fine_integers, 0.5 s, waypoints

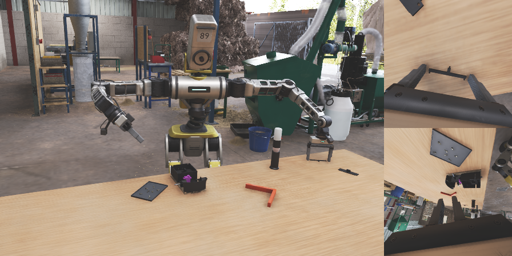R 494 -297 217, 24 71 -66, -94 0 -34, 20. L 237 652 12, 0 0 -100, -22 -98 0, 101. Base. Camera 1775 -252 643, -95 13 -28, 12 99 3
49398,-29702,21725,-17637,15204,3956,1996,23715,65210,1227,31180,-3472,73,10136,0,0,0

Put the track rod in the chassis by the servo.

49414,-29648,21725,-17642,15208,3956,1996,23679,65219,1031,31116,-3470,-11,7826,-3,-6,-4
